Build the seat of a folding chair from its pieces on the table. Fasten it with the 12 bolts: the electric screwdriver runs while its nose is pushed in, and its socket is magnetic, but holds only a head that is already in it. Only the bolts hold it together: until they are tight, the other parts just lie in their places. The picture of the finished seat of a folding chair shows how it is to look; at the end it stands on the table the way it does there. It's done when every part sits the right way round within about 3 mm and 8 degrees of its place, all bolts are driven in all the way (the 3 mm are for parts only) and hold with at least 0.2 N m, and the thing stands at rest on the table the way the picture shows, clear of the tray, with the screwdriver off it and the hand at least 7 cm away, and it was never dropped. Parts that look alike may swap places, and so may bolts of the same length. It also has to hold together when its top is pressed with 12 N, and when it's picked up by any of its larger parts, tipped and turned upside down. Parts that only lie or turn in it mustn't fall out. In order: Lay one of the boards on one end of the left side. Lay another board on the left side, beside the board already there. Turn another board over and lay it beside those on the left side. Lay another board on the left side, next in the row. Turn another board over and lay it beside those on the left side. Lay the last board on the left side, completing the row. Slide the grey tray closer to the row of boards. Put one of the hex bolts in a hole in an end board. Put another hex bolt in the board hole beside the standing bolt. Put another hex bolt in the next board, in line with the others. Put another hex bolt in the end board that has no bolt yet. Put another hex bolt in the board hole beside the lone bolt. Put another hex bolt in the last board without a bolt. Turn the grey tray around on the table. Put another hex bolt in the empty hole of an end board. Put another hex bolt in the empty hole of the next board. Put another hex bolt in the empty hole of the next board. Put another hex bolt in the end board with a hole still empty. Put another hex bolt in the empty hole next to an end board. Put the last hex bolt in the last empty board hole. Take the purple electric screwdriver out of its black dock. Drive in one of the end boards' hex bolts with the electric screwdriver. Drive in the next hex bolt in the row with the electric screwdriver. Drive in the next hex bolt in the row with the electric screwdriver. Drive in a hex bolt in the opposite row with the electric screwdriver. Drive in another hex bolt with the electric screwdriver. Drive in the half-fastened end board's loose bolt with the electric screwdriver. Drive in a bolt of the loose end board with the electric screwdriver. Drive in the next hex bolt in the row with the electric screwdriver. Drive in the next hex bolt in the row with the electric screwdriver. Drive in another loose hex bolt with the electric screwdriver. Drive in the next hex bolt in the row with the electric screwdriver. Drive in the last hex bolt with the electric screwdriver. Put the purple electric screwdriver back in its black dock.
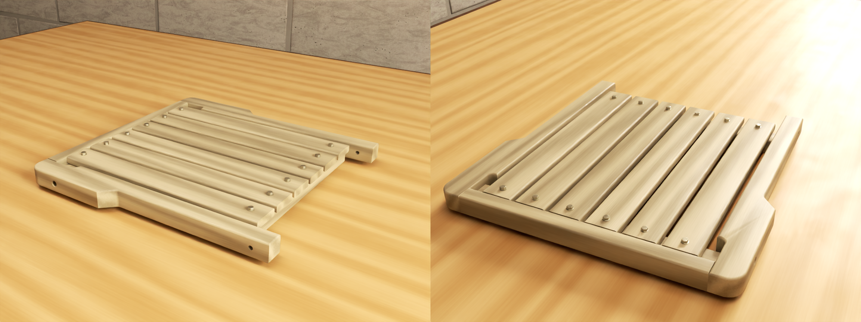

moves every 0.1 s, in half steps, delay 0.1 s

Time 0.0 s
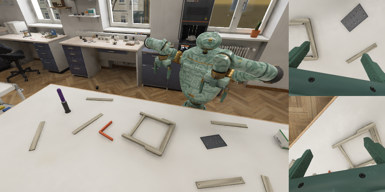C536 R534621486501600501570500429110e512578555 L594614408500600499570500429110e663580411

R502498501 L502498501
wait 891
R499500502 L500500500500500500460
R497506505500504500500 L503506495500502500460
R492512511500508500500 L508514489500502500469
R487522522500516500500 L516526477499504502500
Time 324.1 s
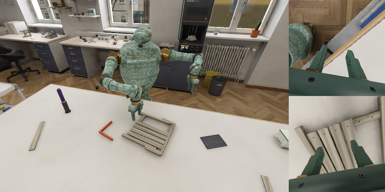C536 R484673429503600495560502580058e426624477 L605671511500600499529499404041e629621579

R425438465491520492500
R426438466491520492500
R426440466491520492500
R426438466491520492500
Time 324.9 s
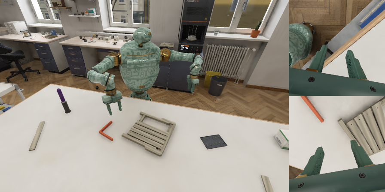C536 R450645413514597478582501557058e404614482 L605671511500600499529499404041e629621579

R427444464491520492500
R438452469492518494500
R450460477493514495500
R464470485495510497500
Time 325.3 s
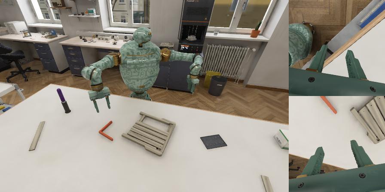C536 R438636407515595473588500548058e400610483 L605671511500600499529499404041e629621579

R478482490497506498500
R489490495
hold
hold
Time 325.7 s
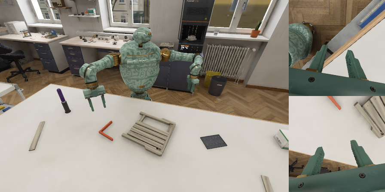C536 R435634405515594471589499545058e400609484 L605671511500600500529499404041e629621579

R500500500
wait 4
B499498499
B495491498
B491482496
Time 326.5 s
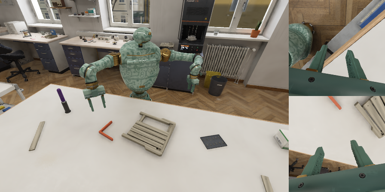C536 R435634405515594471589500545058e398609484 L605671511500600500529500404041e627621579

B487474494
R493498503498502499500 B483467492
B479462490
B477458489
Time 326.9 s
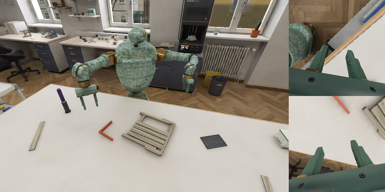C536 R417634410514594470590500543058e380609491 L590671512500600500527500404041e612621580

B476455489
B476454489
R500500500 B476455489
B478458490
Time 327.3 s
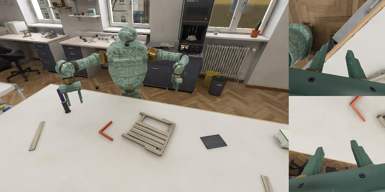C536 R387634420513594469592500539058e356609500 L563671515500600500524500403041e591621582

B480463491
B484470492
B488477494
B492485496
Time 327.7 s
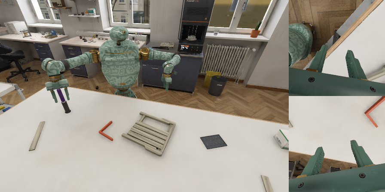C536 R368634426513594469593500537058e339609507 L546671517500600499521499402041e576621583

hold
B497494499
B495487497
B491478495
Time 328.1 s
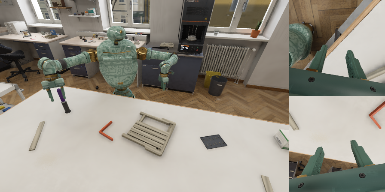C536 R365634427512594469593500537058e334609509 L544671518500600500521500402041e572621584

B488469493
B485462492
B483458491
B481454490
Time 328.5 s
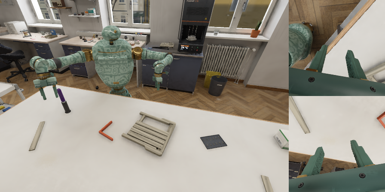C536 R346634433512594469594500535058e316609516 L526671519500600500519500402041e555621585

B480452489
B480452489
B481454489
B483458491
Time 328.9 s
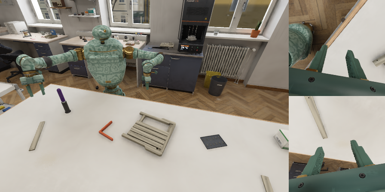C536 R319634441511594468595500532058e291609525 L502671522500600499516499401041e533621586

B486464492
B489471493
B492480495
B495489498
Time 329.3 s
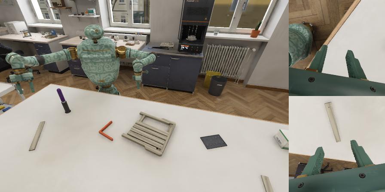C536 R300634448510594468596500529058e277609532 L485671524500600499513499401041e519621588

hold
hold
hold
hold
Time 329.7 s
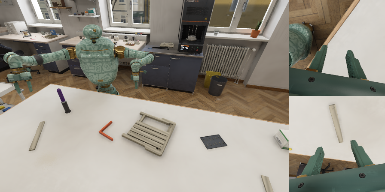C536 R298634449510594468596500529058e276609532 L483671524500600499513499401041e518621588

hold
hold
hold
hold
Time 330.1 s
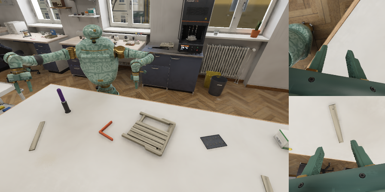C536 R298634449510594468596500529058e276609532 L483671524500600499513499401041e518621588

hold
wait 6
R499504502
R499512502
R502528501
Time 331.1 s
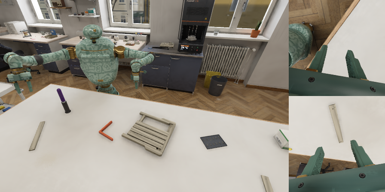C536 R298635449510594468596500529058e275610532 L483671524500600499513499401041e518621588

R503546500
R502566501
R499584504
R499596504
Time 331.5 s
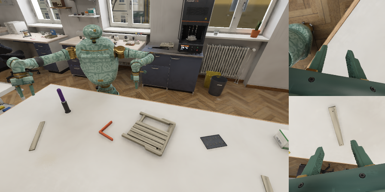C536 R298646449510594468596500529058e273618534 L483671524500600499513499401041e518621588

R496600502
R497600500
R499598502
R499590502
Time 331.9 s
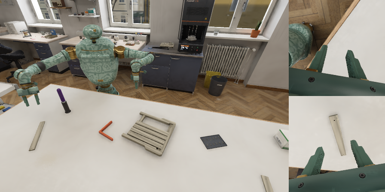C536 R298671449510594468596500529058e273629536 L483671524500600499513499401041e518621588

R499576502
R500556500
R500536500
R500518500
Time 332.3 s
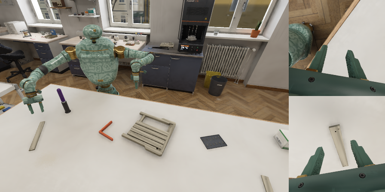C536 R298684449510594468596500529058e274635537 L483671524500600499513499401041e518621588

hold
hold
hold
hold
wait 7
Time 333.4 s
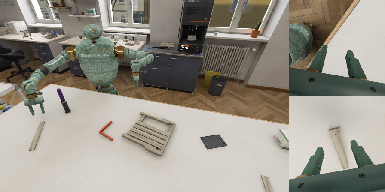C536 R298685449510594468596500529058e274636537 L483671524500600499513499401041e518621588

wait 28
R500504497498498499500
R500510493494498498500
R505520486490500498500
R509528477486502495500
R509538470482502495500
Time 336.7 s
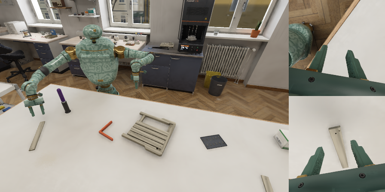C536 R299689445512592462596500529058e275639537 L483671524500600499513499401041e518621588

R509544462477500494500
R508546464477500494500
R507542469482500495500
R504536476486500495500
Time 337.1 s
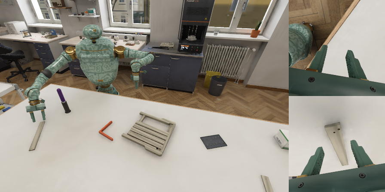C536 R300699438516585449596500529058e280647538 L483671524500600499513499401041e518621588

R500528486490500498500
R501520496
R501510498
R502506501
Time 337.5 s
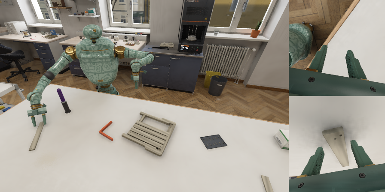C536 R301703436517582446596500529058e282649538 L483671524500600499513499401041e518621588

hold
hold
hold
R500498500
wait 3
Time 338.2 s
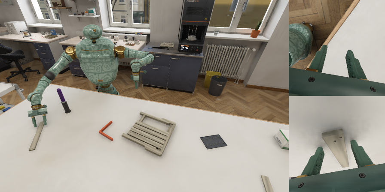C536 R301704436517582446596500529058e282650538 L483671524500600499513499401041e518621588

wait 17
R502498501
R502498501500500500460
R502500501500500500460
R502500501498500499460
R502498501498500499490
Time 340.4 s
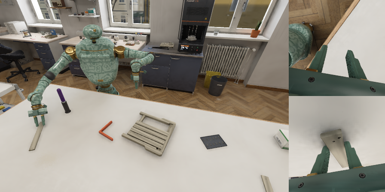C536 R301704436517582445596500529033e282650538 L483671524500600499513499401041e518621588

R500496500500500500490
R500488500500500500490
R499476502501500498500 L498498499499502502517
R498458506502500497500 L493494495496504502500
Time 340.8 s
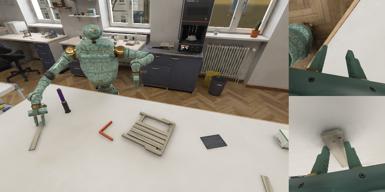C536 R301701436518582446596499529033e281649538 L483671524499600499512499401058e518621588

R497442515504500491500 L488490486489508505500
R501430527507498483500 L477484474482516509500
R501420540511496474500 L466478462475524512500
R502412553516496463500 L453468448465532515500
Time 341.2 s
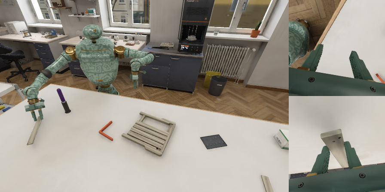C536 R301687441527582450595487530033e274644541 L479668519493599487502488401058e518621588

R504408561520496458500 L443462441459536517500
R506408565522494454500 L437460439456540521500
R506408565523494450500 L436460438455540522500
R504410564523494450500 L436460434454540521500
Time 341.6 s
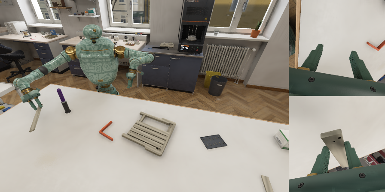C536 R302666456558574466581448527033e265638546 L464659504470587461476453415058e518623587

R505412567523494450500 L436458431454540521500
R508412569523494450500 L436456434454542521500
R510414570524494448500 L437458437455542522500
R510420573525494447500 L440460439455540522500
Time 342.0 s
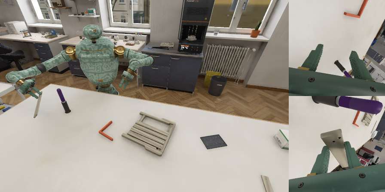C536 R303649469580556477560422520033e260636552 L452651491447568450464428440058e515629581

R512428574525494447500 L444464444456536521500
R513440580524492444500 L452468454463530518500
R513448582526492442500 L462474467471524514500
R516454579527494441500 L473482479482516509500
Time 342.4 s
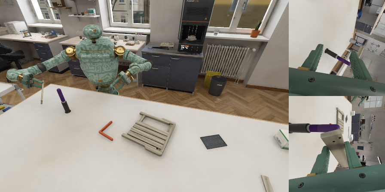C536 R306636485597523489524403505033e255640563 L442644481427547449464412471058e510639573

R518456579528494442500 L485488487489510505500
R519458581526494442500e484522572 L495492494
R517460577523494446500e477498574
R510468566520494453500e477480562 L500498503499500502500
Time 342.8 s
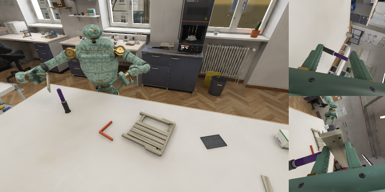C536 R310627502599484493484402486033e251643578 L440643479424543451464410477058e508640571

R506476548518496464500e479476544
R503486531513496475500e488480528 L500500500
R502492518506498485500
R500496510
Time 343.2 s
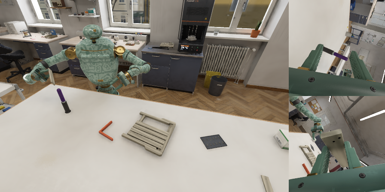C536 R310624509594466493465409477033e248639585 L440642479424542451465409477058e508641571

R499500504501500498500
hold
hold
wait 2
B500501499
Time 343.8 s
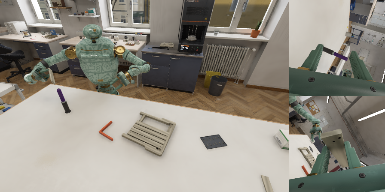C536 R310624509594465493465410476033e248639585 L440643480424542451465409477058e508641571

B501507496
R502498501 B504517490
B506528482
B508538476
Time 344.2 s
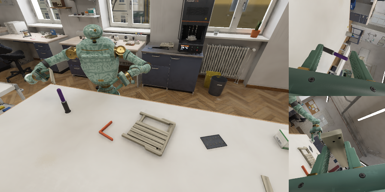C536 R314624510593465490464410477033e253639588 L442643477423542453464409478058e513641566

B510547471
B512554467
B513560463
B514564460
